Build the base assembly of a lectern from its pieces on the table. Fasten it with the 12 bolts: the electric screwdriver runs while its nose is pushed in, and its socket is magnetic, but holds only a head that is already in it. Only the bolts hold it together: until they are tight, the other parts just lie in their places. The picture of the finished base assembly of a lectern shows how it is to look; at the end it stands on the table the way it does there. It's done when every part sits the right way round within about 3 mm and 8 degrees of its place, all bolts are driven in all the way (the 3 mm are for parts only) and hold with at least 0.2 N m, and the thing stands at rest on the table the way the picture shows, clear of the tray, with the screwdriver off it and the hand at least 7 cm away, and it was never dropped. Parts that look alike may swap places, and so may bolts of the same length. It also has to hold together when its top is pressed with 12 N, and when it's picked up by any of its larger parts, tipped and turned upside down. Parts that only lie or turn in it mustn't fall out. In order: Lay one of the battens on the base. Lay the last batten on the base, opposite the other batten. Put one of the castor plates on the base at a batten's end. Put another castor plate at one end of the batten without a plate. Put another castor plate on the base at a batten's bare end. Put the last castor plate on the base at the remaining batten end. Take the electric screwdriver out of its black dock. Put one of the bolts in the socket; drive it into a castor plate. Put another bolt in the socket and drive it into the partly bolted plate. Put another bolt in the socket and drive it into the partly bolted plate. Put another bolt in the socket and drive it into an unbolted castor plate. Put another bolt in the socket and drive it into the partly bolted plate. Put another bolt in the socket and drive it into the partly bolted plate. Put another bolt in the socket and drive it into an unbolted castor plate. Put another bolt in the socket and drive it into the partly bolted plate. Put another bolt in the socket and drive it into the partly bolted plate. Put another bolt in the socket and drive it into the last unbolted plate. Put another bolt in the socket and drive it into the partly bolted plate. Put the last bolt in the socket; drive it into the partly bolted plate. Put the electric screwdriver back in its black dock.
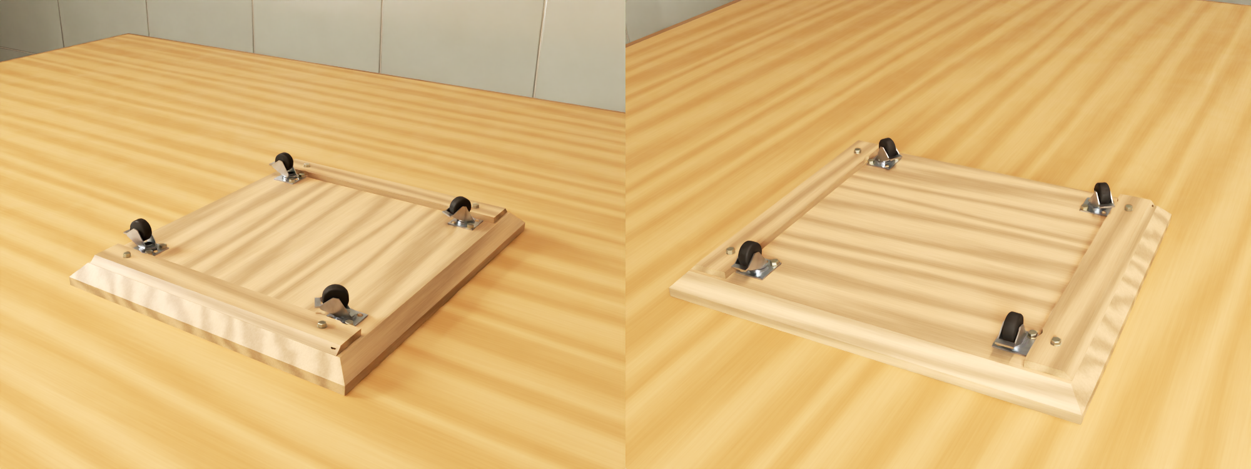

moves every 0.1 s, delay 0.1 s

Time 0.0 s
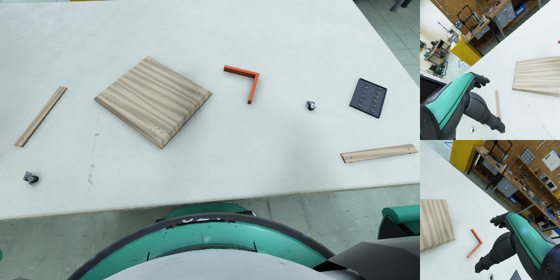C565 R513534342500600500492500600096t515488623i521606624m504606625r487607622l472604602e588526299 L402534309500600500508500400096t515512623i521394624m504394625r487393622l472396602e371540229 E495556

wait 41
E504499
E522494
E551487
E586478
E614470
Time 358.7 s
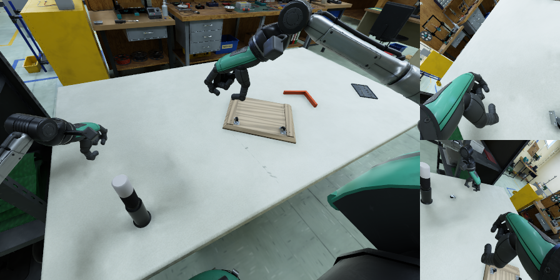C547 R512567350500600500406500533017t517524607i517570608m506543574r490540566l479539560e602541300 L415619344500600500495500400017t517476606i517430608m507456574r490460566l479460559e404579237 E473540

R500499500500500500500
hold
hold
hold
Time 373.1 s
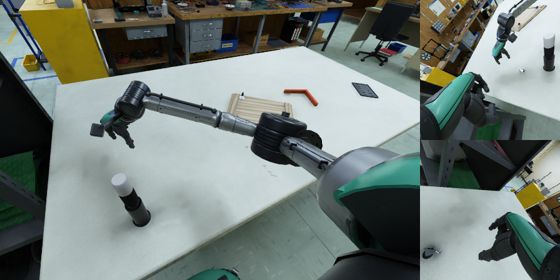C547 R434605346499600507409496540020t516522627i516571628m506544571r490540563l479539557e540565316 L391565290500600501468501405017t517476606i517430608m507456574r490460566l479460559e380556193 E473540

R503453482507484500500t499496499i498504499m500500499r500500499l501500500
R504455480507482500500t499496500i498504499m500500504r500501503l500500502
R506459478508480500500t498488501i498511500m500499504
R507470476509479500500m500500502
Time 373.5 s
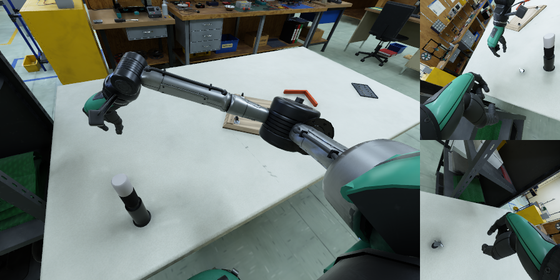C547 R436586338496598519401493514013t515527625i515567626m506543573r490541564l479539558e544559319 L391566290500600501468501405017t517476606i517430608m507456574r490460566l479460559e380556193 E473540

R507483476509478500500m500500501r500500502l500500502
R506501476509477500500
R506518477509477500500
R506534478508479500500e515511496
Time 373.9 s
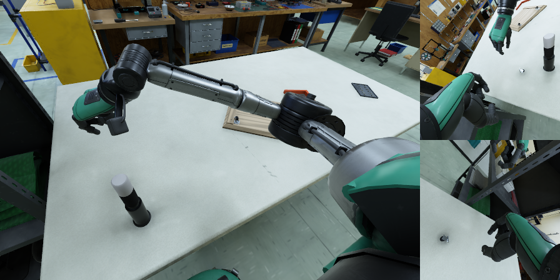C547 R438585328487595530402493480016t515525624i515569625m506543574r490541566l479539560e549559319 L391566290500600501468501405017t517476606i517430608m507456574r490460566l479460559e380556193 E473540

R505544480508481500500
R504548482507483500500
R504548482507484501500
R505548484507484501500
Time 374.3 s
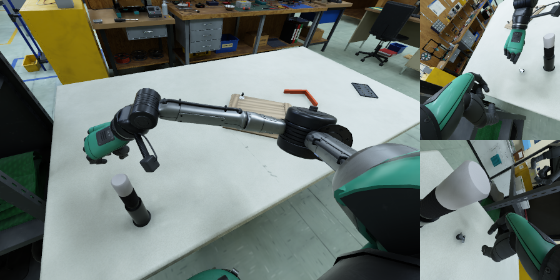C547 R439605320478591536411497454016t515525624i515569625m506543574r490541566l479539560e554566316 L391565290500600501468501405017t517476606i517430608m507456574r490460566l479460559e380556193 E473540

R504544487506485500500
R501535494504490500500
R497525501502495500500
R496518505
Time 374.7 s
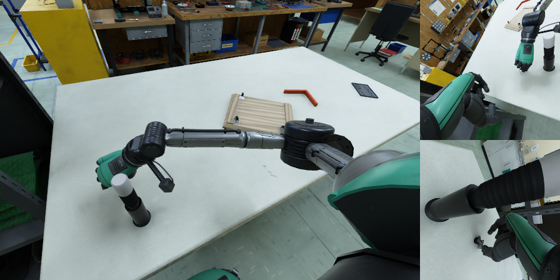C547 R440620317472588538420500440016t515525624i515569625m506543574r490541566l479539560e554570314 L391565290500600501468501405017t517476606i517430608m507456574r490460566l479460559e380556193 E473540

R497514506
R498510504
R499507502
R499503501
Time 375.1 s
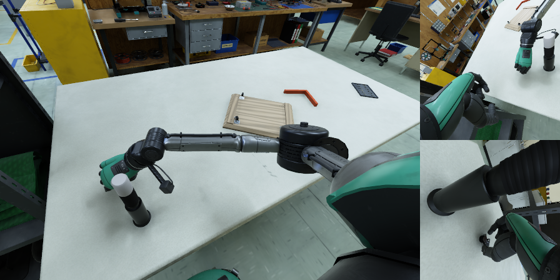C547 R439625319472588538420500440016t515525624i515569625m506543574r490541566l479539560e553572313 L391565290500600501468501405017t517476606i517430608m507456574r490460566l479460559e380556193 E473540

hold
hold
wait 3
R500501501
R500503502
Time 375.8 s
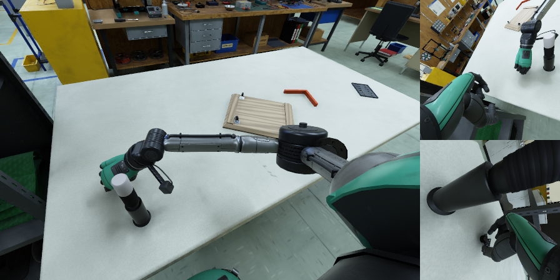C547 R438626319472588538420500440016t515525624i515569625m506543574r490541566l479539560e552572313 L391565290500600501468501405017t517476606i517430608m507456574r490460566l479460559e380556193 E473540

R500504502
R499504502
hold
hold
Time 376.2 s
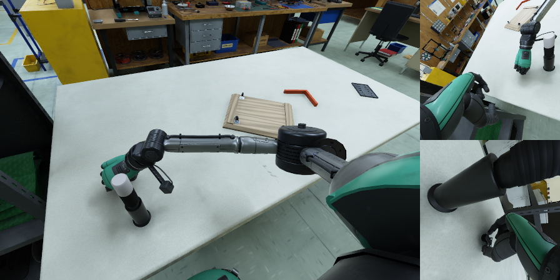C547 R438627320472588538420500440016t515525624i515569625m506543574r490541566l479539560e552572313 L391565290500600501468501405017t517476606i517430608m507456574r490460566l479460559e380556193 E473540

Rt500503500i500499500
Rt500506500i500496500
hold
Rt500505500i500496500
Rt500504500i500495500
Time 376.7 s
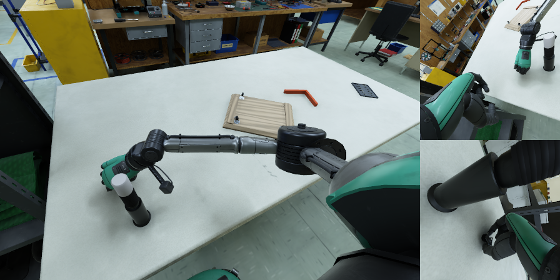C547 R438627320472588538420500440009t515530624i515566625m506543574r490541566l479539560e552572313 L391565290500600501468501405017t517476606i517430608m507456574r490460566l479460559e380556193 E473540

hold
Rt500501500i500499500
Rt501506498i501495498m500500499r500500498l500500499
Rt501510497i501490497m500500497r500500497l500500497
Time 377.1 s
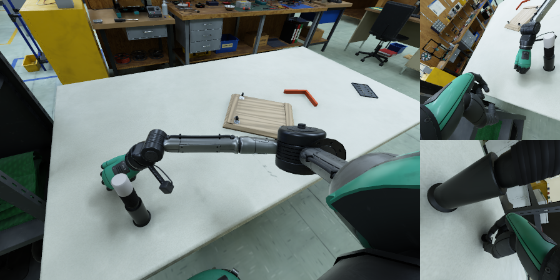C547 R438627320472588538420500440005t515533624i515562625m506543574r490541566l479539560e552572313 L391565290500600501468501405017t517476606i517430608m507456574r490460566l479460559e380556193 E473540

Rt501510497l501500497
Ri501492498m500500497r500500497
Rm500500497r500500497l501501498
Rm500500497l500500498
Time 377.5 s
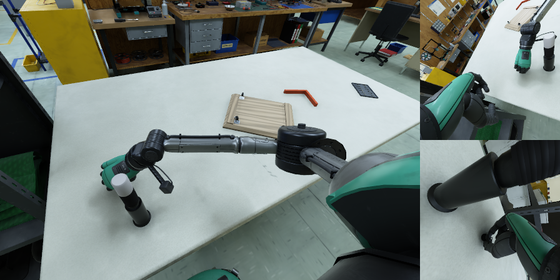C547 R438627320472588538420500440001t515535624i516559625m507543571r490541563l479539557e552572313 L391565290500600501468501405017t517476606i517430608m507456574r490460566l479460559e380556193 E473540

Rm500500497r499500497l500500498
Rm500500497l500500498
Rm500500497r500500497l500501498
Rm500500497r500501497l500501498
Rm500500497l500501498
Rm500501498l500501498
Rm500501498r500501499
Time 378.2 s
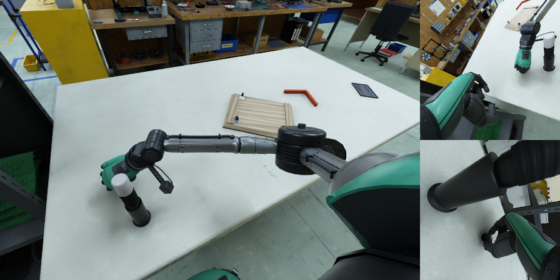C547 R438627320472588538420500440001t515535624i516559625m507544563r490542557l478541551e552572313 L391565290500600501468501405017t517476606i517430608m507456574r490460566l479460559e380556193 E473540

hold
R500499500499501500500r500501499
R499497500496503498500r500501499
R500494501492505496500
R503492504488508494500
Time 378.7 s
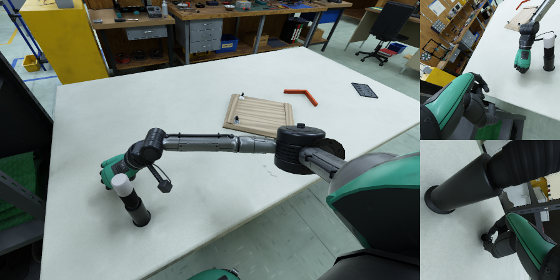C547 R438626320476591534417499444001t515535624i516559625m507545563r490543556l478542551e551572313 L391565290500600501468501405017t517476606i517430608m507456574r490460566l479460559e380556193 E473540

R507494507485511493500e497493505
R509496508484512493500
R510496509483512493500
R509497509483511494500
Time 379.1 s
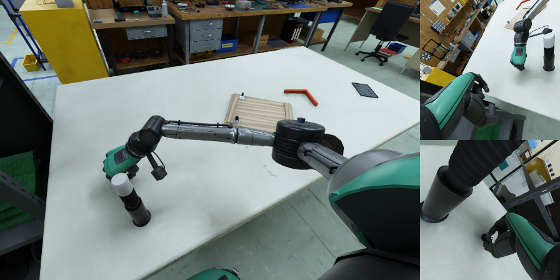C547 R442624322490599514409497459001t515535624i516559625m507545563r490543556l478542551e550570314 L391565290500600501468501405017t517476606i517430608m507456574r490460566l479460559e380556193 E473540

R509498508483511495500
R509498508483512496500t500508498
R509499508483512497500
R508499508483511497500
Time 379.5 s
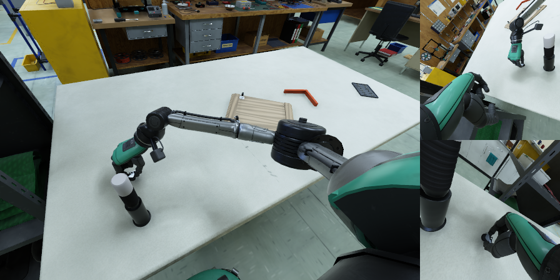C547 R446624325496599489403494477001t515535624i516559625m507545563r490543556l478542551e550570314 L391565290500600501468501405017t517476606i517430608m507456574r490460566l479460559e380556193 E473540

R508500508482511498500i501492498
R508500507482512499500
R508501506482512500500t501508498
R507500506483511501500i501491497
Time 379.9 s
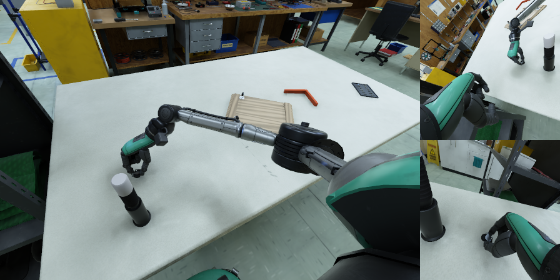C547 R450623327494593464400492496001t515535624i516559625m507545563r490543556l478542551e552572313 L391565290500600501468501405017t517476606i517430608m507456574r490460566l479460559e380556193 E473540

R507501506483511501500t501509497
R506502506482511502500
R505504505482512503500
R505505503483512504500
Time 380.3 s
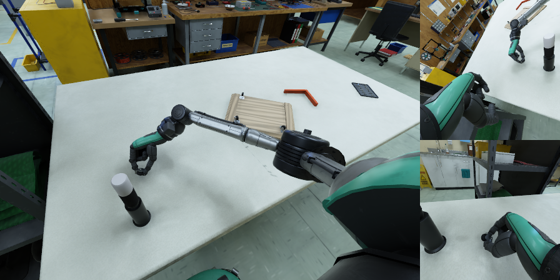C547 R452624329483580442402490516001t515536624i516559625m507545563r490543556l478542551e553576310 L391565290500600501468501405017t517476606i517430608m507456574r490460566l479460559e380556193 E473540

R505506502483511504500e506508493
R504506502483511505500
R503506502484511505500
R502505501488509505500
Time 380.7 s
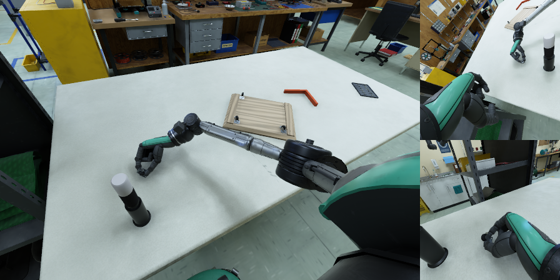C547 R453626329467562429407490534001t515536624i516559625m507545563r490543556l478542551e555580307 L391565290500600501468501405017t517476606i517430608m507456574r490460566l479460559e380556193 E473540

R501503501492506503500
R500502500496503502500
R500501499t501505499i501494499
R500500499500500500500t500501500i500499500
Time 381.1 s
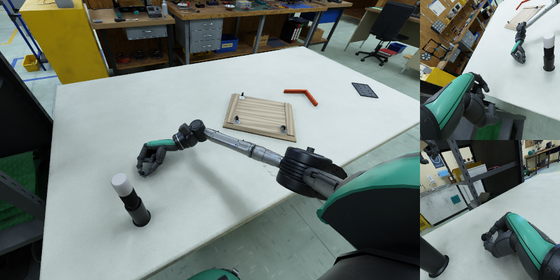C547 R453626329461555426409489540001t515536624i516559625m507545563r490543556l478542551e556583305 L391565290500600501468501405017t517476606i517430608m507456574r490460566l479460559e380556193 E473540

Rt500499500i500501500
Rt500498500
hold
hold
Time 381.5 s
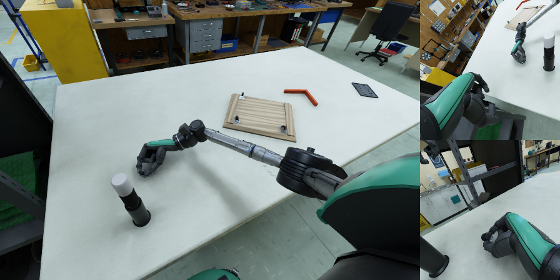C547 R453626329461555426409489540003t515534624i516561625m507545563r490543556l478542551e556582305 L391565290500600501468501405017t517476606i517430608m507456574r490460566l479460559e380556193 E473540

Rt500497500i500503500
Rt499489500i499510500m500499504r500500503l500500502
R500500500i499512499r500499504l500499503
Ri500507500m499499508r500498507l501498506
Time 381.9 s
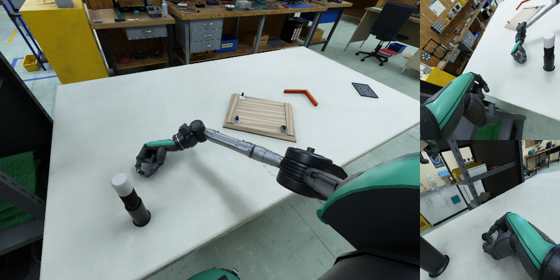C547 R453626329461555426409489540015t515526624i515569625m507544566r490542558l478541553e556582305 L391565290500600501468501405017t517476606i517430608m507456574r490460566l479460559e380556193 E473540

Ri500502500
Rm500500506r499501503l500500503
Rm500500502r500500502l500500502
Ri500499500m500500502r500500502l500500503
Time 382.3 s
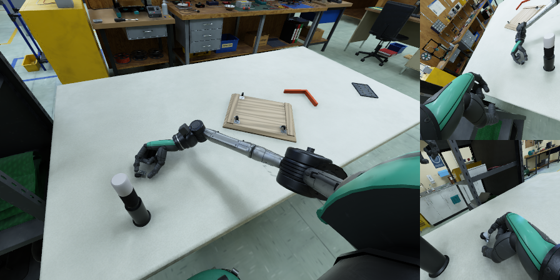C547 R453626329461555426409489540019t514523624i515572625m506543572r490542563l478540557e556582305 L391565290500600501468501405017t517476606i517430608m507456574r490460566l479460559e380556193 E473540

Rm500501502r500499503
Rr500499501l500499503
Rr500499501
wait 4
R501498501l501500499
R502495504
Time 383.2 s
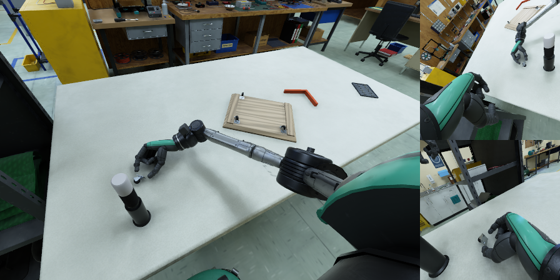C547 R453626329461555426409489540019t514523624i515571625m506544574r490540566l479538561e556582305 L391565290500600501468501405017t517476606i517430608m507456574r490460566l479460559e380556193 E473540

R504491508
R505489511501499500500l500501499
R498489513508497498500t501502500i500497500
R488490514516494495500t501509499i501491499m500500498r500501498l500500498
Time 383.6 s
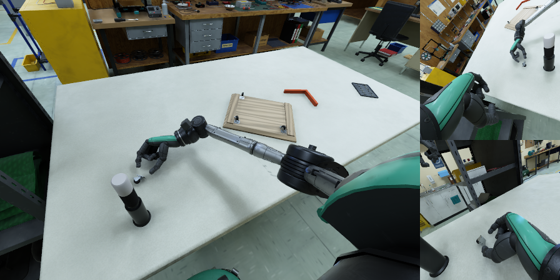C547 R454623333462557427409489539019t514523624i515571625m506544574r490540566l479539560e555580307 L391565290500600501468501405017t517476606i517430608m507456574r490460566l479460559e380556193 E473540

R480492512521491494500t502516497i502484496m500500497r500500497l500500497
R477494510523491493500t500499501i499502501m500499500r500500499l500500499
R477495509524491493500i499507501m500500502r500500502l500500501
R478495510524491494500r500500502
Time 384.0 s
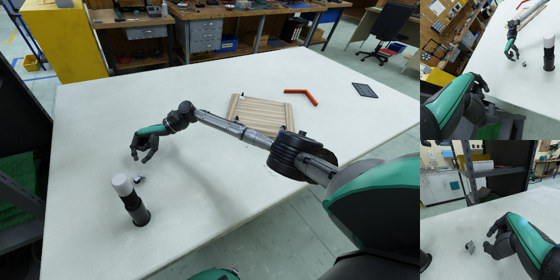C547 R446621339476580445404488524008t515531623i516564625m506543573r490540564l479539558e546573313 L391565290500600501468501405017t517476606i517430608m507456574r490460566l479460559e380556193 E473540

R479495511523491494500
R479496510523491493500l500500501
R478497509523491493500
R478497509523491494500e477482504
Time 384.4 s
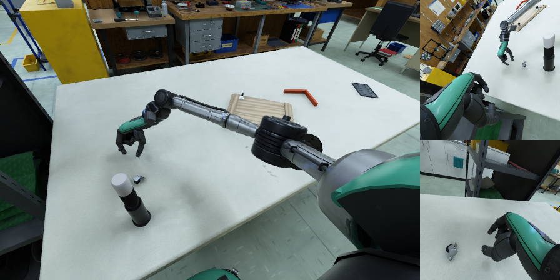C547 R438620345491596473400493506017t515525625i515569625m507544574r490540566l479539559e535566315 L391565290500600501468501405017t517476606i517430608m507456574r490460566l479460559e380556193 E473540

R481497508520492495500
R487497506516494496500
R493499503510497498500
R497499501
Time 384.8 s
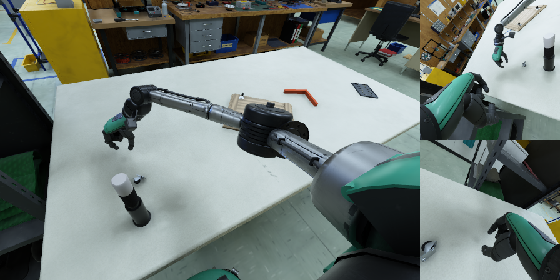C547 R431619349500600499400500495017t515524625i515569625m507544574r490540566l479539560e529561316 L391565290500600501468501405017t517476606i517430608m507456574r490460566l479460559e380556193 E473540

hold
hold
hold
hold
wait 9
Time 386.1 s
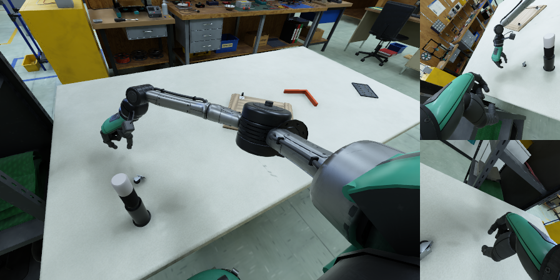C547 R430619349500600500400500494017t515524625i515569625m507544574r490540566l479539560e529561316 L391565290500600501468501405017t517476606i517430608m507456574r490460566l479460559e380556193 E473540

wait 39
R500498500 L501501501
R501490500 L507505506500502500500
R504481500 L513510513500504500500
R514473500500502500500 L521517521499507500500
R525468500500503500500 L527522527500509500500
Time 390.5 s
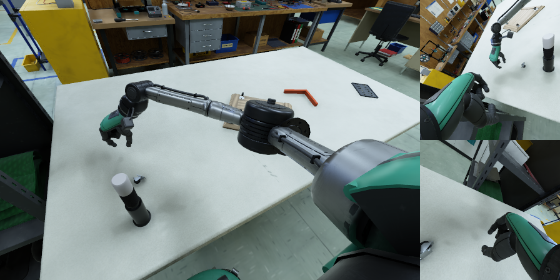C547 R432614349500600500400500495017t515524625i515569625m507544574r490540566l479539560e533559318 L395569294500600500464500407017t517476606i517430608m507456574r490460566l479460559e381559200 E473540

R535470500499504499500 L531524529500510500500
R539475500499505499500e542489507 L531525529500511500500
R540478501499506500500 L531525529501511500500
R539478502499505500500 L531525529501510500500
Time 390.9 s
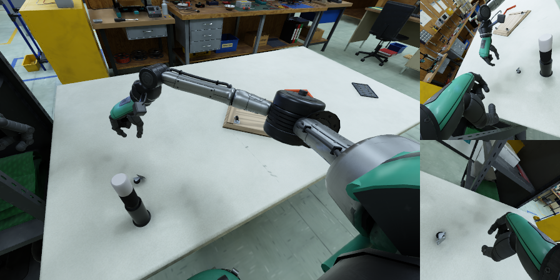C547 R446602349500600501400500502017t515524625i515569625m507544574r490540566l479539560e551555321 L408579306500600499450500413017t517476606i517430608m507456574r490460566l479460559e385567213 E473540

R540479502499505500500 L530524529501510500500
R541478502500505499500 L529523529501510500500
R541478502500505499500 L530523529501510500500
R541476501499506500500 L530523529501510501500
